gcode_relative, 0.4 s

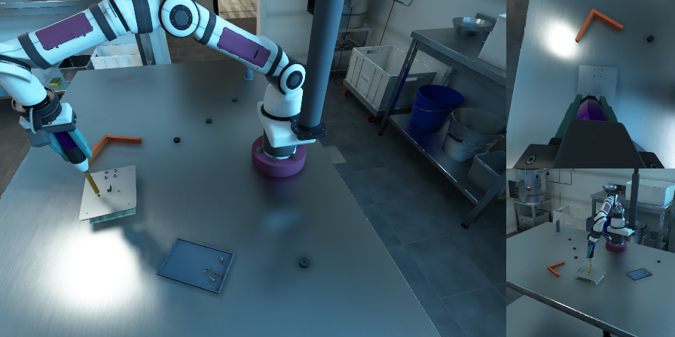R 516 85 177, 3 -26 -96, -100 -9 0, 33. Camera 218 646 588, -15 -72 -68, -98 20 0

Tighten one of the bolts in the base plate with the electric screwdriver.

G91 G1 X0.4 Y0.8 Z-1.2 A0.0 B0.0 C0.0 S23.3
